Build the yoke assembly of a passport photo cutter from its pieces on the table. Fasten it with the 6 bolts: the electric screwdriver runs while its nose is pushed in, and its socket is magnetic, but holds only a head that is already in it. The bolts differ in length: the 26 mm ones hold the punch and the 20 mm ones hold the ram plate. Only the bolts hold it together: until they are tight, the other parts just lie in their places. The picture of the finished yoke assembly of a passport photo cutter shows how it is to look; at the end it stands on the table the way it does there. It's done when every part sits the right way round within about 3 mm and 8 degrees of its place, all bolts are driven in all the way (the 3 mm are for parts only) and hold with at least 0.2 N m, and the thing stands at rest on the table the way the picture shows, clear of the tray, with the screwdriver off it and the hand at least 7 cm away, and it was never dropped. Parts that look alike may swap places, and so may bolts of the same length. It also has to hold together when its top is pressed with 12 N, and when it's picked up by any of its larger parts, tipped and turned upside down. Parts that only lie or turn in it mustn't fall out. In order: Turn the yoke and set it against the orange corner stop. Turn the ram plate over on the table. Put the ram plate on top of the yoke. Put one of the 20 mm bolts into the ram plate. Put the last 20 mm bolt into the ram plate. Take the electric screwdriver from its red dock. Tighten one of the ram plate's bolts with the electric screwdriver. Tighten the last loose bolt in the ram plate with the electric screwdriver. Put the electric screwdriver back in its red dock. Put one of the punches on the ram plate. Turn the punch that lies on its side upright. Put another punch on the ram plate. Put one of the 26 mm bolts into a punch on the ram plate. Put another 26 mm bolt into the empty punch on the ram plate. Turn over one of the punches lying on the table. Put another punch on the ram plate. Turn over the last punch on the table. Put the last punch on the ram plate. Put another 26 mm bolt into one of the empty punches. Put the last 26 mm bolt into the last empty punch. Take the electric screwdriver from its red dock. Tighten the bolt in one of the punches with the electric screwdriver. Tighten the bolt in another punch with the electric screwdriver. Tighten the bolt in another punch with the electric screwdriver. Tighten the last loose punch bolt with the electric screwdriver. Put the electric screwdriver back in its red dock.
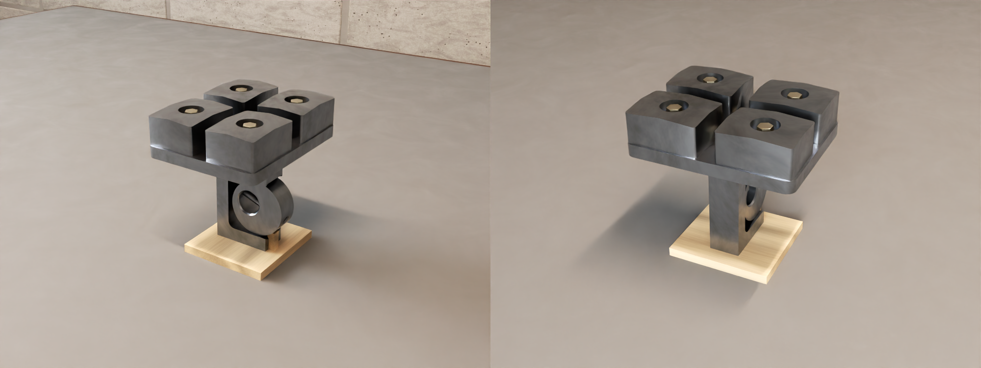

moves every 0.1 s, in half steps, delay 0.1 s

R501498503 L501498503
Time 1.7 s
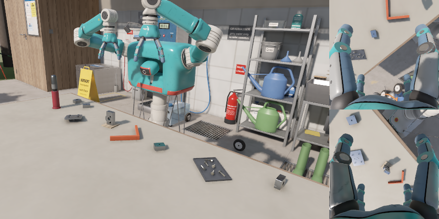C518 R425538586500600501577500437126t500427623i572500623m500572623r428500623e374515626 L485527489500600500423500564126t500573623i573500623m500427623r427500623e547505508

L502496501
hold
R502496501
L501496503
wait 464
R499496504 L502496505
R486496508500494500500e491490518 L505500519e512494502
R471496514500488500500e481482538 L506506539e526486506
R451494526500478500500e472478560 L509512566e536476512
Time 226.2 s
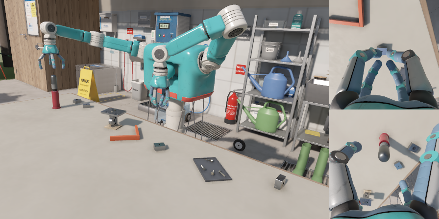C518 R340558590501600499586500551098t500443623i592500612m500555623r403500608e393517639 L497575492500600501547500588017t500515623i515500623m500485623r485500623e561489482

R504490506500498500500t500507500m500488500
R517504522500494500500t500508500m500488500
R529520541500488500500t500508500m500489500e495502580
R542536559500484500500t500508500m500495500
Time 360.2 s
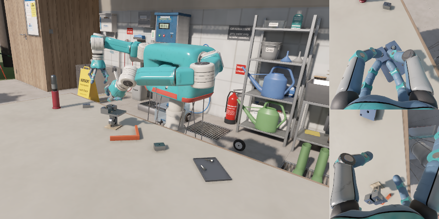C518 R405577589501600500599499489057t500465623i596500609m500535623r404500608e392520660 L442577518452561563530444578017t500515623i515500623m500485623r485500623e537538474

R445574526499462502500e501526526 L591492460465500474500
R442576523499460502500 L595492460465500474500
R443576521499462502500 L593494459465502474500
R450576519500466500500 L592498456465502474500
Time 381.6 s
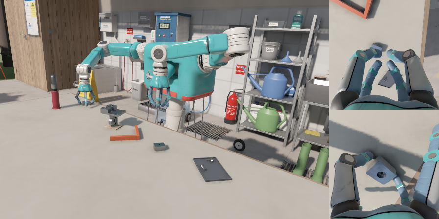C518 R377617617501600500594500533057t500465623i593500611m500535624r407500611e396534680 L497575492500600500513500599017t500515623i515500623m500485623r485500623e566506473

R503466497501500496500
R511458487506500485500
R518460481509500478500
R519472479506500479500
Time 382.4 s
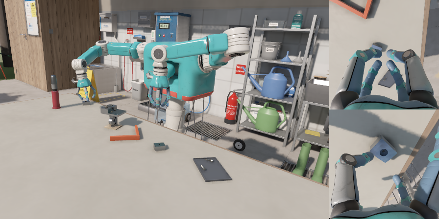C518 R382608612517598505593483532055t500466623i596500608m500534624r404500609e394532675 L497575492500600500513500599017t500515623i515500623m500485623r485500623e566506473

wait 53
R496502505
R487510512
R482518514500498500500
R484524513e499504497
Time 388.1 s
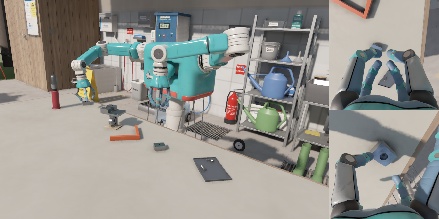C518 R380609614517599505593483532055t500466623i596500608m500534624r404500609e394533676 L497575492500600500513500599017t500515623i515500623m500485623r485500623e566506473

R492524510
R496520505
R501516503
R501508503
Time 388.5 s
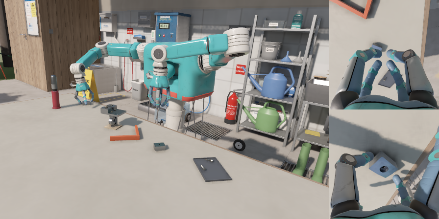C518 R378615615517598505593483533055t500466623i596500608m500534624r404500609e394535675 L497575492500600500513500599017t500515623i515500623m500485623r485500623e566507474

R500500500
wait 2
R502498501t500504500m500495500
Rt500505500m500494500
Rt500505500m500494500
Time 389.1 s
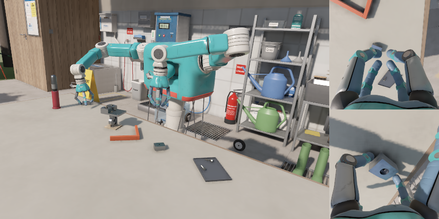C518 R378616615516599505593483533051t500468623i596500608m500533624r404500609e394535675 L497575492500600500513500599017t500515623i515500623m500485623r485500623e566507474

Rt500505500m500494500
Rt500505500m500494500
Rt500502500m500497499
Rt500506497i500500501m500490496r501500501
Rt500512495i498500502m500482492r504500503
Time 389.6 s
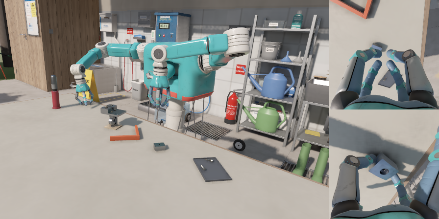C518 R378616615516599505593483533042t500472624i596500608m500528624r404500609e394535675 L497575492500600500513500599017t500515623i515500623m500485623r485500623e566507473

R500498500t500515494i495500504m500479491r506500505
Ri495500504
Ri495500504m500479491r505500504
Ri495500504r505500504
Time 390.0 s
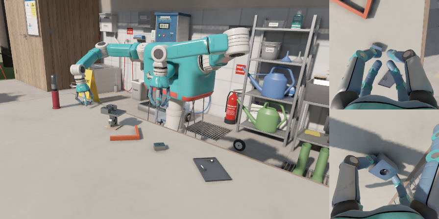C518 R378616615516599505593483533040t500474623i592500612m500527623r409500613e394535675 L497575492500600500513500599017t500515623i515500623m500485623r485500623e566507473

Ri495500504r506500504
Ri494500504
Ri494500504
Ri494500504r504500502
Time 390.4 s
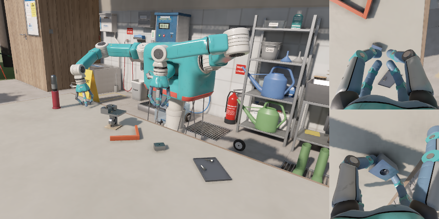C518 R378616615516599505593483533040t500474623i586500616m500527623r415500618e394535675 L497575492500600500513500599017t500515623i515500623m500485623r485500623e566507473

Ri494500503r504500503
Ri494500503r505500503
hold
Ri496500502r499500499
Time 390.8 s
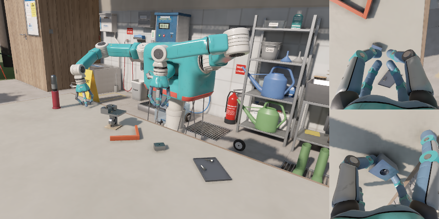C518 R378616615516599505593483533040t500474623i579500620m500527623r420500620e394535675 L497575492500600500513500599017t500515623i515500623m500485623r485500623e566507473

Rr499500499
Ri497500501r500500499
Rr502500501
Rr503500501
Rr504500502
R502490501
R502474501
R502452501
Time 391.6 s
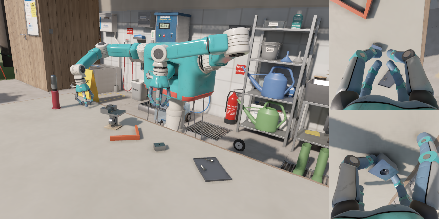C518 R378616615516599505593483533040t500473623i575500622m500527623r424500621e394535675 L497575492500600500513500599017t500515623i515500623m500485623r485500623e566507473

R502424501
R508408495502508501500
R518404481505524504500
R533416464508542507500
